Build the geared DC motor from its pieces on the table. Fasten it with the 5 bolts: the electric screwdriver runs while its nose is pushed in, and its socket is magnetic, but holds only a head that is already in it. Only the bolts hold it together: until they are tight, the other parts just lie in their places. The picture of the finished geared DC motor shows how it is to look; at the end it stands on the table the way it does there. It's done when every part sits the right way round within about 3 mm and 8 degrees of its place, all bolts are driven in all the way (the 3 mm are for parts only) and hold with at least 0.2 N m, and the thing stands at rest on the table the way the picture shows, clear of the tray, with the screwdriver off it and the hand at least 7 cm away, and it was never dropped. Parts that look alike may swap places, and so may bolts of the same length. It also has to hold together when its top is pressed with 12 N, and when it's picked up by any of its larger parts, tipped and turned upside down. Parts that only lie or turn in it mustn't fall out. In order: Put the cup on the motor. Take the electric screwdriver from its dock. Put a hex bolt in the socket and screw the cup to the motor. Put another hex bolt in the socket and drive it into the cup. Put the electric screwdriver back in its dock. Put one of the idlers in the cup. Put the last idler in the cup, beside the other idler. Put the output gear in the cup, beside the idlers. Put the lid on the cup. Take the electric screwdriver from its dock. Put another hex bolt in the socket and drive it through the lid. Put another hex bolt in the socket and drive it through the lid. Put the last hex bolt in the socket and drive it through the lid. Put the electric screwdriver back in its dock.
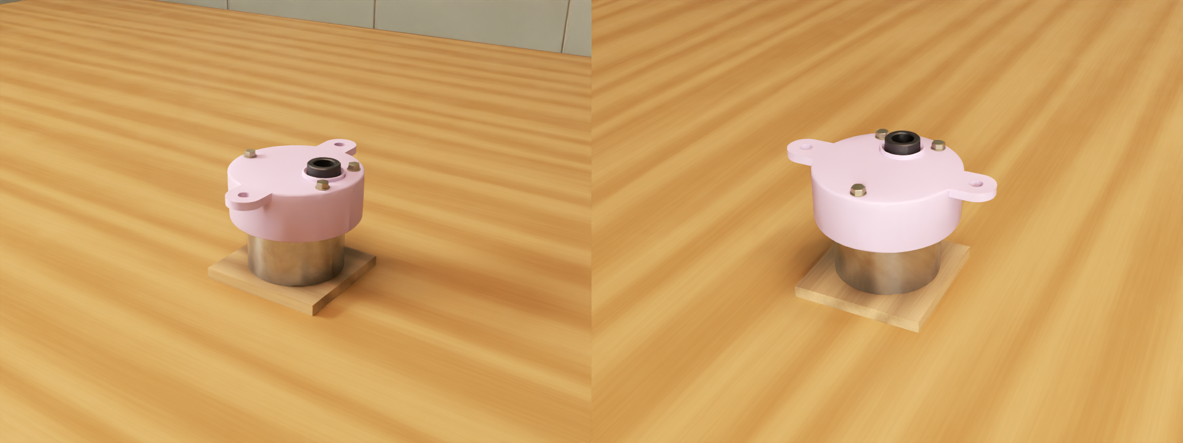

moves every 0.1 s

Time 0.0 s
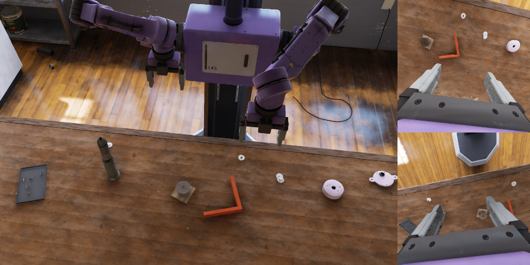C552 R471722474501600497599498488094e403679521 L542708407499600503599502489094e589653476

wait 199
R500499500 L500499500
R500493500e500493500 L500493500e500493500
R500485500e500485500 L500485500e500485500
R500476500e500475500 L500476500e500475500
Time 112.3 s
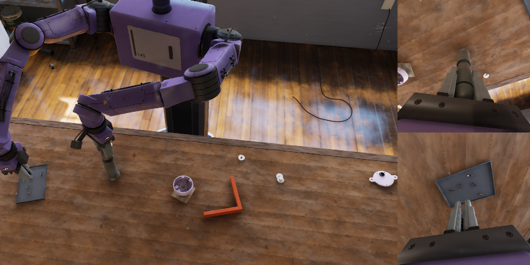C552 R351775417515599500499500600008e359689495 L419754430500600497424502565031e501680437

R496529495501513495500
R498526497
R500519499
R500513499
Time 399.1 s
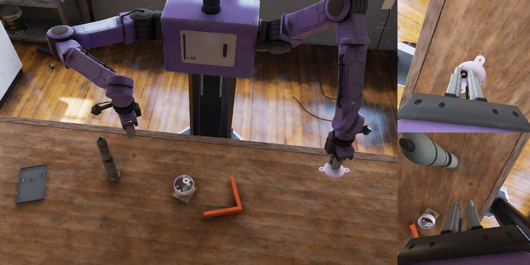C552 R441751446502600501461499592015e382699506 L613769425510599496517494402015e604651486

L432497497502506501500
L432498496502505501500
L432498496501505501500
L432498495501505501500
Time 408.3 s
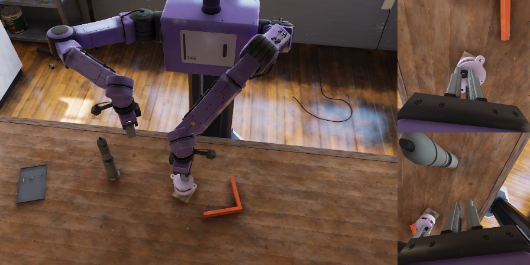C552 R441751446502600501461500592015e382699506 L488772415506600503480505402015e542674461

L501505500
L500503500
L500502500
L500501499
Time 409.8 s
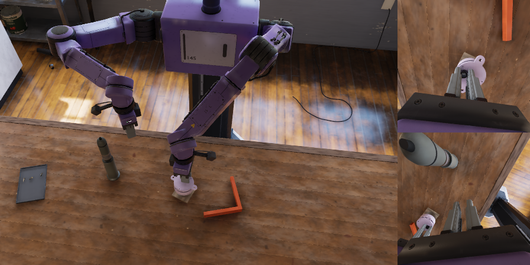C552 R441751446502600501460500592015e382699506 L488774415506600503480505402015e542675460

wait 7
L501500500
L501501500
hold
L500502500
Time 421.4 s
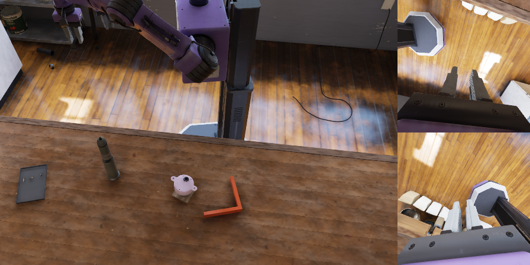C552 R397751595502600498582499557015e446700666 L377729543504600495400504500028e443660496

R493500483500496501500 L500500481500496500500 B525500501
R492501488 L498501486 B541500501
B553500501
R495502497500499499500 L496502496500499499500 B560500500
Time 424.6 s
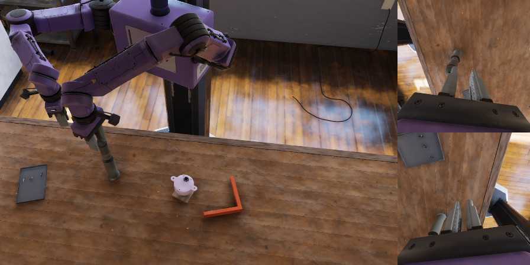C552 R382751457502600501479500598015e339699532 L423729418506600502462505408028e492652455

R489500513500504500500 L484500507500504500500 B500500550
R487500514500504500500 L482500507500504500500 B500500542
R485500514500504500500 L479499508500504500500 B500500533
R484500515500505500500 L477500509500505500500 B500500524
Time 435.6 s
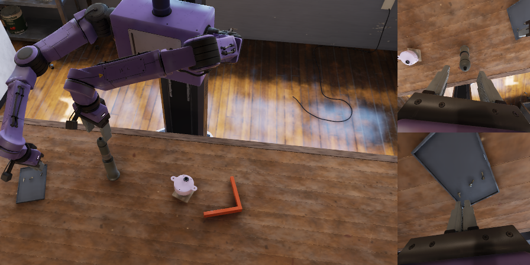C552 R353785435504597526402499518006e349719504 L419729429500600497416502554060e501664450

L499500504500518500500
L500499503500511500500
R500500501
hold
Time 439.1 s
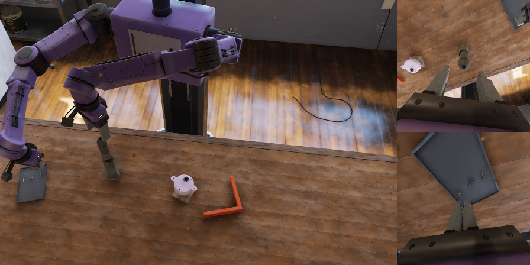C552 R353785435504597526402499518006e349719504 L419729430500600497423502564060e501665449

L500502500e501504497
L500505500
L500511500
L499517499
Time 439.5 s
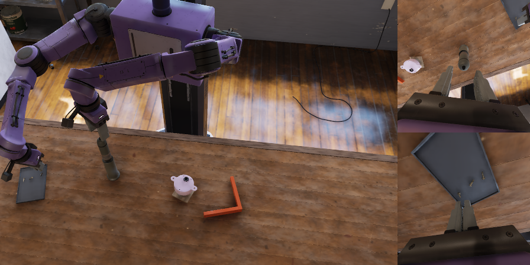C552 R353785435504597526402499518006e349719504 L419730430500600497423502564046e501667448

L499525499
L499531499
L499536499
L499539500
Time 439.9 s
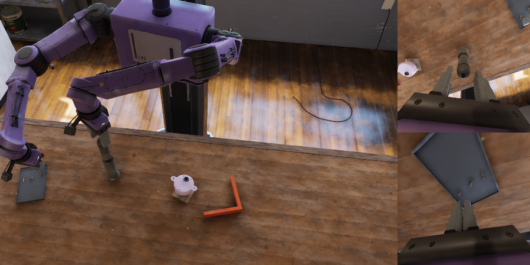C552 R353785435504597526402499518006e349719504 L419739430500600497423502564046e500670446

L500539500
L500536500
L501528500
L500520500
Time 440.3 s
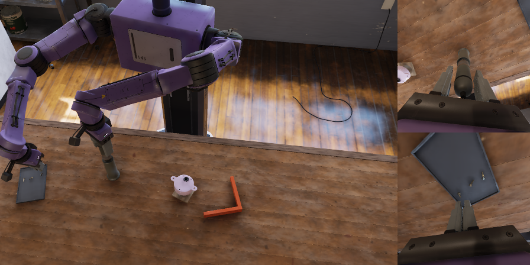C552 R353785435504597526402499518006e349719504 L419751430500600497423502564046e499675444

L500512500
L500506500
hold
L501500500500500500460
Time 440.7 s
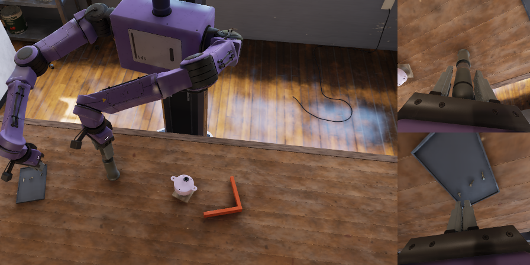C552 R353785435504597526402499518006e349719504 L418754430500600497423502564046e499676444

L501500500500500500460
L500499500500500500468
hold
hold
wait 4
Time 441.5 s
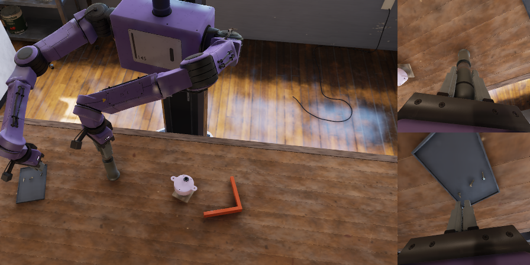C552 R353785435504597526402499518006e349719504 L419754429500600497423502564031e499676444

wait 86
R501502499
R501504499
R502508498
R502510498500499500500
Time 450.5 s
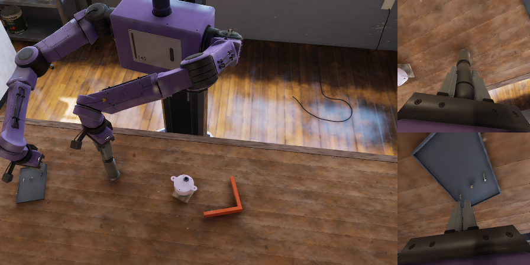C552 R354787435503597526402499518006e349719503 L419754429500600497423502564031e499676444

R502510498
R501507498
R500504499
R499502500
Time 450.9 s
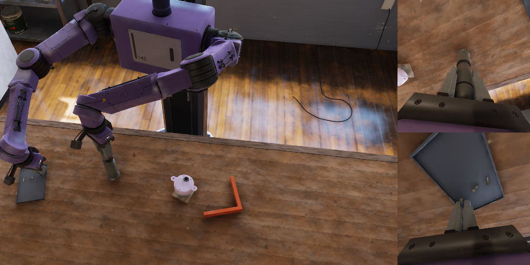C552 R354789434503597526401499517006e350720502 L419754429500600497423502564031e499676444

hold
R498501501
hold
R498501501
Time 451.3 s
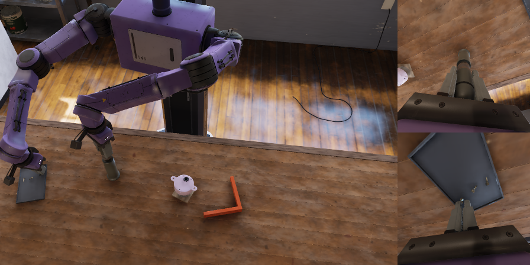C552 R353789434503597526401499517006e350720503 L419754429500600497423502564031e499676444

R498502500
hold
R499503500
hold
hold
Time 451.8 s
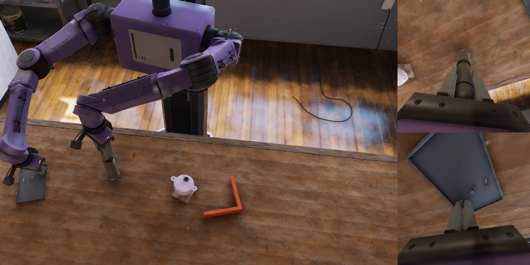C552 R353790434503597526401499517006e350721502 L419754429500600497423502564031e499676444

hold
R500502500500500500494
hold
hold
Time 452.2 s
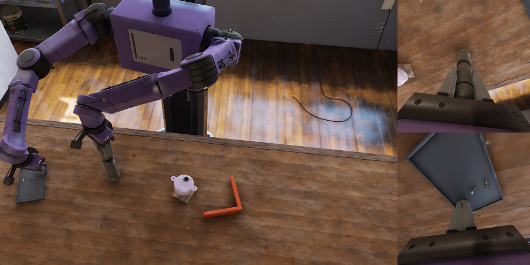C552 R353790434503597526401499517002e350721502 L419754429500600497423502564031e499676444

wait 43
R500500501
R501496501
R504488502500499499500
R509478503499497498500e493494508
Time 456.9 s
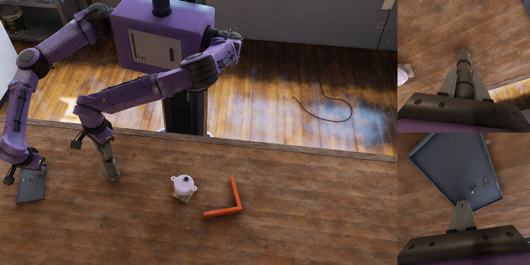C552 R353789434503597526401499517002e350720503 L419754429500600497423502564031e499676444

R517468507497495496500 L500500501
R526462511495492494500
R535461515494489492500 L500497500
R544465520493487491500 L500493500
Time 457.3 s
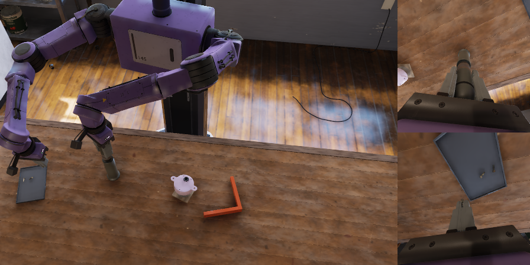C552 R360778437506598521401504509002e345717508 L419754429500600497423502564031e499676444

R552473523492485491500e486496525 L500483500
R557483526491485491500 L500471500e505490502
R561491527491485491500 L500459500
R563496527491485491500 L500451501
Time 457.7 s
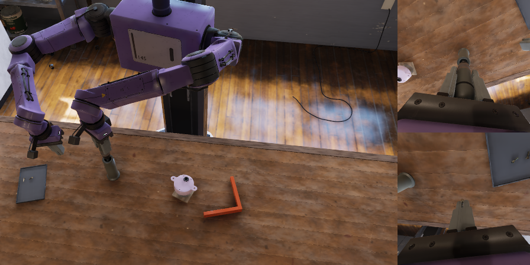C552 R377771444512598513401514492002e341716516 L419747429500600497423502564031e500673445

R564499527490485491500 L501446500
R565499527490485491500e497511512 L503445500
R564500528488485491500 L509450499
R565499527485485490500 L519458497
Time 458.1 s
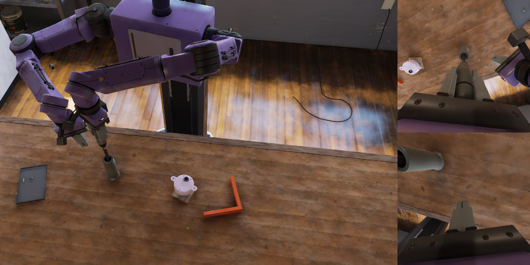C552 R397771452520598504406520474002e340719520 L419730429500600497423502564031e502666448

R565498522482486488500 L532470495
R565498515478487486500e500519514 L546481493
R565497503475487485500 L556490492500499500500
R565497490473488484500 L563495491
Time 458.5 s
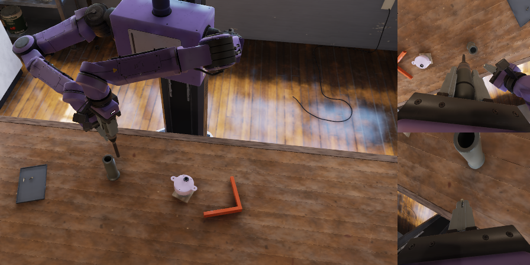C552 R418771458533594487414524455002e339724524 L431722427499600497423502564031e514662448

R564495477471488484500e513531495 L566498490e563500498
R564495468470489484500 L568498490
R563495463469490485500e524540487 L568498490
R562497461468491486500 L568498490
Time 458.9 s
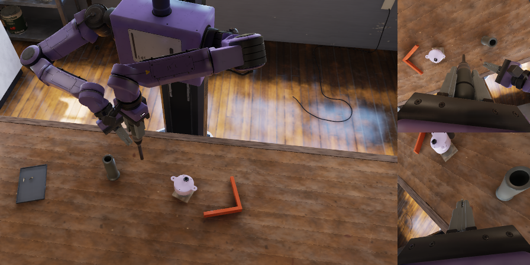C552 R438770449551579465425520437002e344734521 L453721424499600497423501564031e534662448

R560500462468492487500e532544488 L565499492
R558503462468493488500 L560501493
R554506464472495490500 L548505497
R548508467476496492500e532525483 L532510503
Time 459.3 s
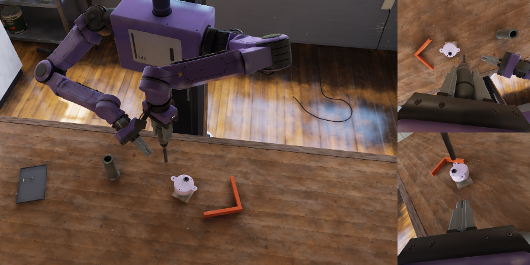C552 R458770436564556447433507426002e355747516 L472721422499600497423501564031e552666452

R540509472483498494500e526512479 L514515509
R530507477 L497519514
R521505483495499498500 L488519515
R514502488 L486515513500499500500
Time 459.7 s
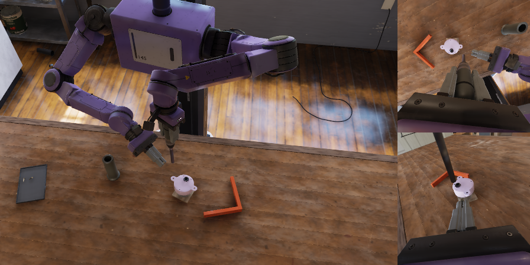C552 R469772427567545441434499424002e363750510 L474727425500600497423502564031e554667452

R509501493499500500500 L490510509
R505500496
hold
hold
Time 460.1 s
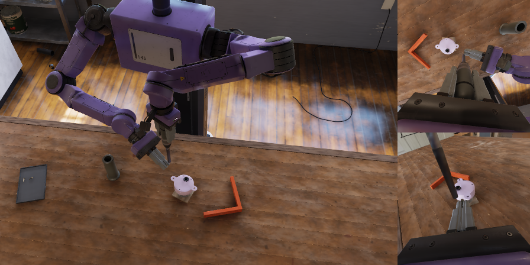C552 R471773425567544441435498424002e365750508 L472729427500600497422502563031e553667451

hold
hold
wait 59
L499499500500496500500
L499500499500490500500
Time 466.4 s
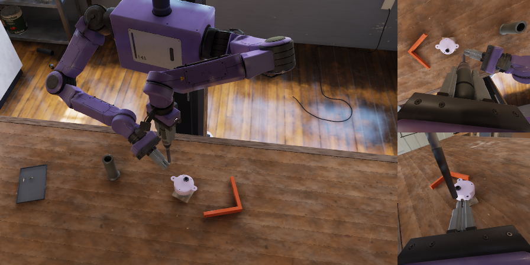C552 R471773425567544441434498424002e365750508 L472730427500600497422502563031e553667451

L498500499500481500500e497497501
L498501498500473500500
L497501498500467500500
L497502498500465500500
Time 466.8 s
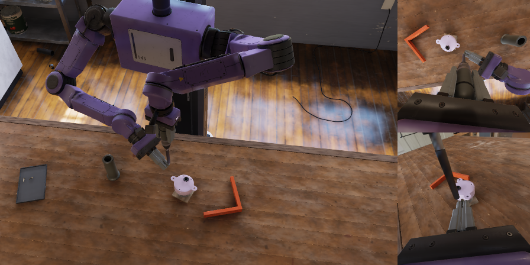C552 R471773425567544441434498424002e365750508 L471730426501600497409502541031e552666452

L497501498500464500500
L497502498500465500500
L497501498500467500500
L498502498500470500500
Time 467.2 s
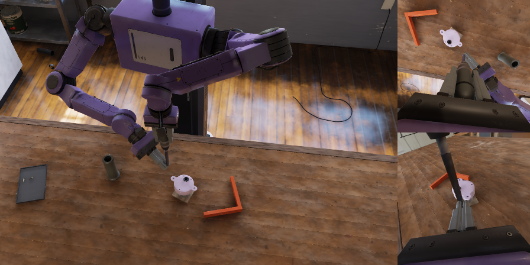C552 R471773425567544441434498424002e365750508 L471731425502600498400502502031e549661454

L498501499500477500500
L499502499500486500500e498498500
L499501500
L500502500500498500500
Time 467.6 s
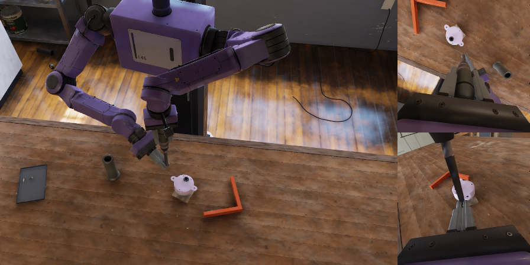C552 R471773425567544441434498424002e365750508 L470732425502600498402502482031e548660454

hold
hold
hold
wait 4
L500499500500504500500
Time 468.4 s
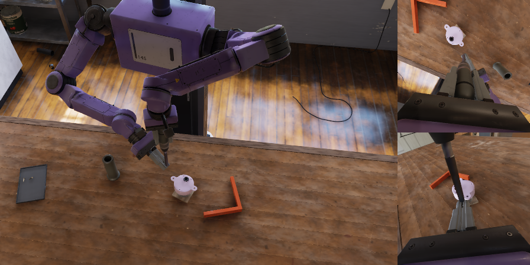C552 R471773425567544441434498424002e365750508 L470732425502600498402502481031e548660454

L500499500500511500500
L500499499500518500500
L501499500500522500500
L501500501500524500500
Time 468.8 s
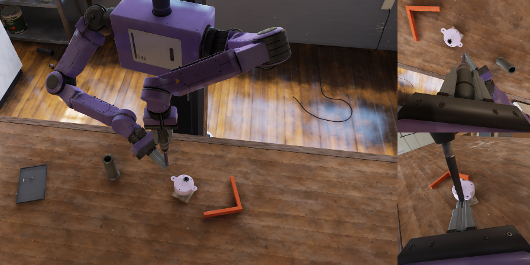C552 R471773425567544441434498424002e365750508 L470732425502600498400502500031e548661453

L501500502500525500500
L499500503500525500500
L498500502500525500500
R499499500 L497499501500525500500
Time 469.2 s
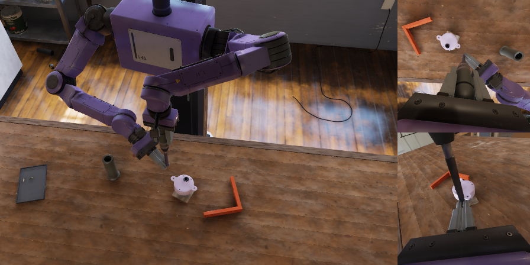C552 R471773425567544441434498424002e365750508 L470732425501600496404502528031e549664452

L498499499501525500500
L500499499501525501500
L501499499501524501500e505513494
L502500500500524501500
